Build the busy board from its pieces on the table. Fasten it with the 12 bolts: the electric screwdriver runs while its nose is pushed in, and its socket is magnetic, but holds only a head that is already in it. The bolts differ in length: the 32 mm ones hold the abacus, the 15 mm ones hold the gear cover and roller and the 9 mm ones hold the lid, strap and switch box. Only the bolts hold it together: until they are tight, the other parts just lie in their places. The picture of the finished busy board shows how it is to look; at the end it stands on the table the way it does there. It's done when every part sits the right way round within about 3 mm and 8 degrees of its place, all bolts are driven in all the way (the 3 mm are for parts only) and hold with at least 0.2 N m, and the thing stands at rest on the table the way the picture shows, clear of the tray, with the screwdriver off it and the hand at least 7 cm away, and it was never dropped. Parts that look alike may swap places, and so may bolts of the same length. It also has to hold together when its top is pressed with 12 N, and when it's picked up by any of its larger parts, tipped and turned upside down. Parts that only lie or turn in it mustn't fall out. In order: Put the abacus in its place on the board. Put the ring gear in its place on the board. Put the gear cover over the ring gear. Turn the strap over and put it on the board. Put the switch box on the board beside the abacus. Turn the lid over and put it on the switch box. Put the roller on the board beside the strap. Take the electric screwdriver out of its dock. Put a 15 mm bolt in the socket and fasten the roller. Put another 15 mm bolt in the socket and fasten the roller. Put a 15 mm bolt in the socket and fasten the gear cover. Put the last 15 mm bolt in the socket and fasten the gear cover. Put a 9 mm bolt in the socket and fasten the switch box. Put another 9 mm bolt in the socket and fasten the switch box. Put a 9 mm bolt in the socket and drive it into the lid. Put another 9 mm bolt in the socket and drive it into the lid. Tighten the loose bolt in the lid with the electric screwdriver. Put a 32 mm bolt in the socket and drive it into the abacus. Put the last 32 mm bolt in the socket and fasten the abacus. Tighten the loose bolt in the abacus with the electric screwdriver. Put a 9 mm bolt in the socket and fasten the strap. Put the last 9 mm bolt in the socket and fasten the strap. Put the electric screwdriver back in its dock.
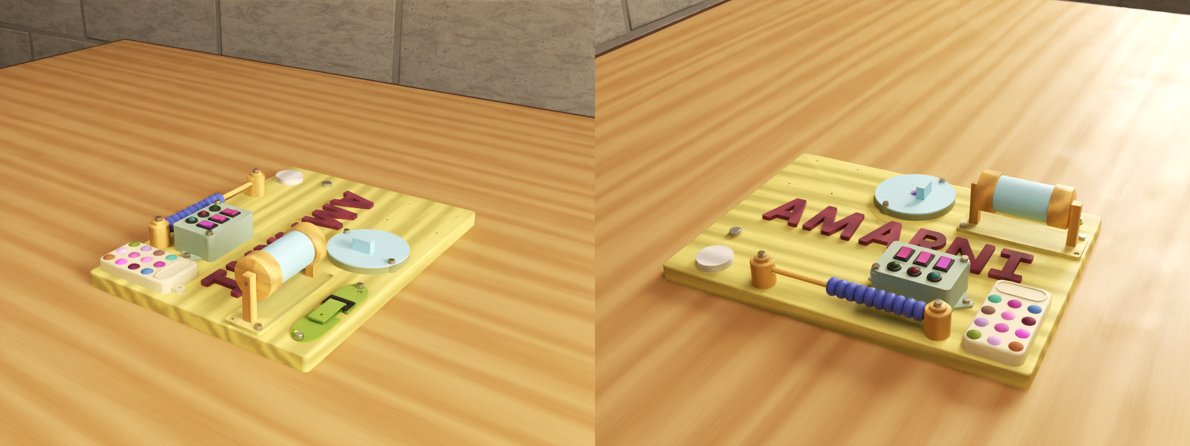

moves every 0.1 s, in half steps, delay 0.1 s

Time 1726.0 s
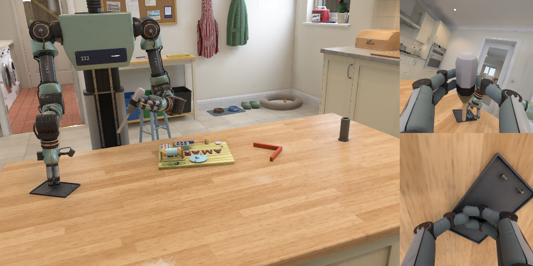C520 R359655542495600492542495410000t500495629i512504630m488503630e336600622 L436588580444468424429472564027t500522644i512477646m488478646e446608700

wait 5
R499500502
R499502502
R499504502
R499504502
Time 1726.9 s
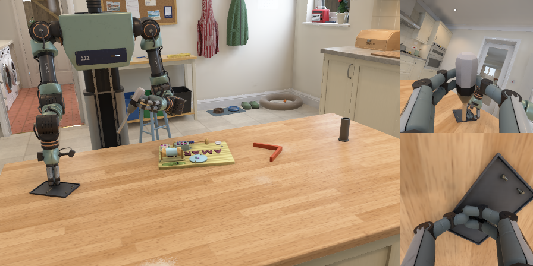C520 R359656542495600492542495410000t500495629i512504630m488503630e336600622 L436588580444468424429472564027t500522644i512477646m488478646e446608700

R499498502
hold
hold
hold
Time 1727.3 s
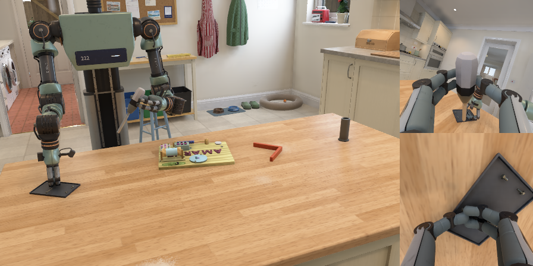C520 R360656542495600492542495410000t500495629i512504630m488503630e336600622 L436588580444468424429472564027t500522644i512477646m488478646e446608700

hold
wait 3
Rm500499499
R499496502t500498500i500502500m500502500
Rt500493500i500507500m500507500
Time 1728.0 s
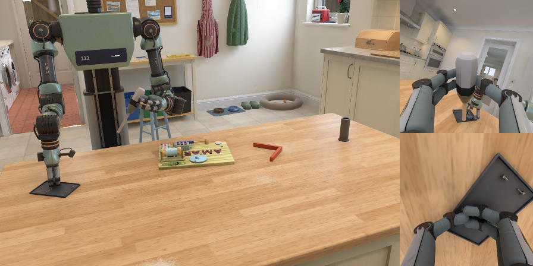C520 R360656542495600492542495410000t500495629i512504630m488503630e336600622 L436588580444468424429472564027t500522644i512477646m488478646e446608700

Rt500491501i500509501m500509501
hold
Rm500504500
Ri500502500
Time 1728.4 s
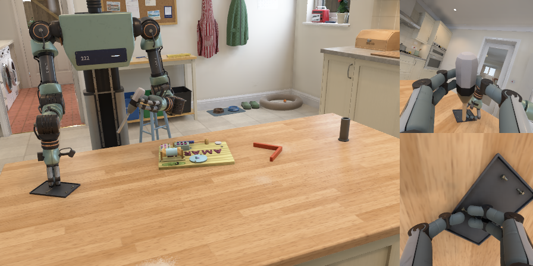C520 R360655542495600492542495410007t500487630i512511631m488511631e336600622 L436588580444468424429472564027t500522644i512477646m488478646e446608700

Rt500499500
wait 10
R498496501
R498488501
R498478501t500499500i500501500m500502500
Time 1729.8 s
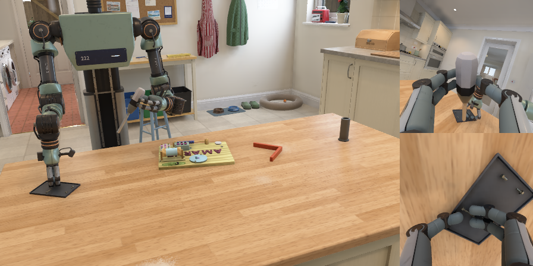C520 R359655541495600492542495410010t500486630i512513631m488513630e336600622 L436588580444468424429472564027t500522644i512477646m488478646e446608700

R492472498
R485466494t500498500i500502500m500502500
R483468493
R485476494500502500500
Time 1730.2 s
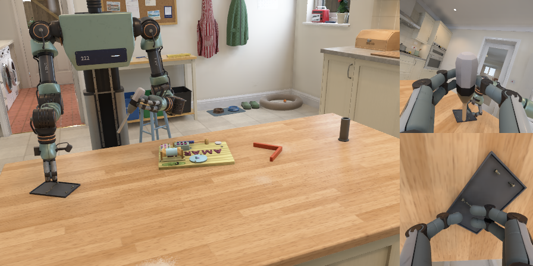C520 R357649540495600492542495410013t500485630i512514631m488514630e335600621 L436588580444468424429472564027t500522644i512477646m488478646e446608700

R490488497
hold
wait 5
R499496502
hold
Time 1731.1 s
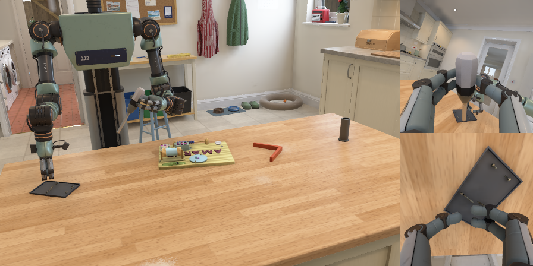C520 R356647540495600492542495409014t500484630i512515631m488515630e333599620 L436588580444468424429472564027t500522644i512477646m488478646e446608700

hold
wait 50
Rt500501500i500499500 L499496502498502499500
R497498503500506500500m500499500 L501488502495510497500
R495498505500514500500m500500501 L505480503491518494500
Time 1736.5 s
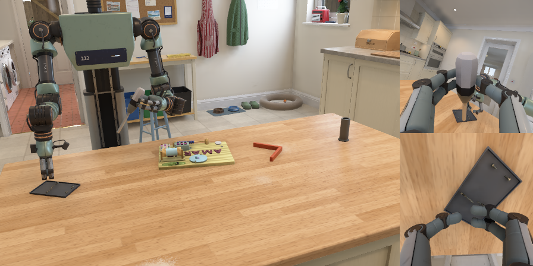C520 R356647540495600492542495409014t500484630i512515631m488515630e333599620 L436588580444468424429472565027t500522644i512477646m488478646e446608700

R495500505500516500500t500503499i500498499m500498500 L507478504489522493500
R497500505500514500500t500505497i500496498m500496498 L505480503489522493500
Rt500508496i500494497m500494497 L503486503493514496500
R498496501498504499500t500506497 L499492504
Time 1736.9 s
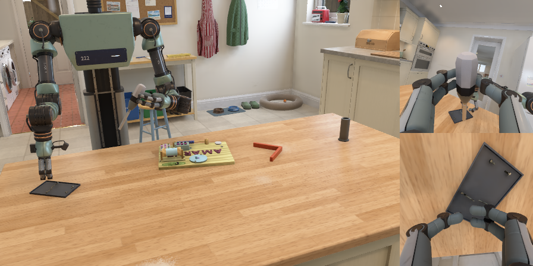C520 R355647540494600493532495405009t500487629i512513630m488513630e333600620 L437584580431466436438480576027t500522644i512477646m488478646e454607694

Rt500497502i500502501m500501501
R499498504500500500500m500503502
R499498502
L500498500
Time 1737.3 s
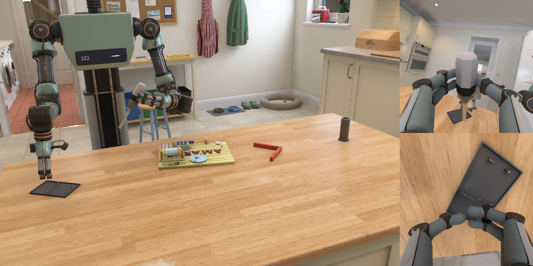C520 R355647540494600493530495405006t500488628i512511629m488511630e333600620 L437584581430466437440481578027t500522644i512477646m488478646e454606693

hold
hold
hold
hold
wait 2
